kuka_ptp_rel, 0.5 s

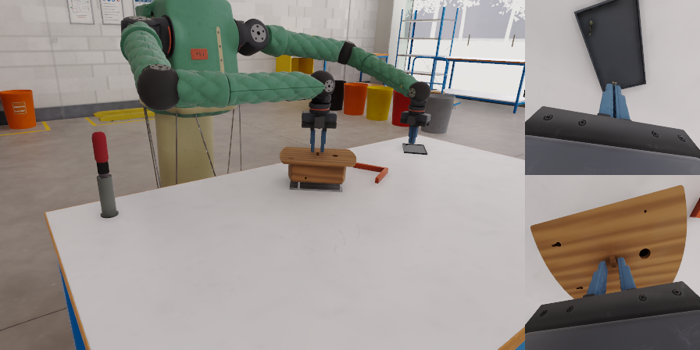R joints 77 17 -89 103 -104 89 127, 665 139 125, 0 1 -100, 65 76 1, 21. L joints 18 84 -34 96 -98 75 112, 609 742 53, -1 0 -100, 98 22 -1, 2. Torso joints 680. Camera 1578 -705 477, -78 53 -34, 56 83 1

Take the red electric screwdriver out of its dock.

R: PTP_REL {A1 3.77, A2 7.33, A3 0.33, A4 7.52, A5 4.08, A6 0.50, A7 -21.70}
R: GRIP(60.5)
L: PTP_REL {A1 0.05, A2 0.10, A3 0.05, A4 0.10, A5 0.08, A6 0.10, A7 0.04}
L: GRIP(0.3)
SET_torso({t1 -1.7})
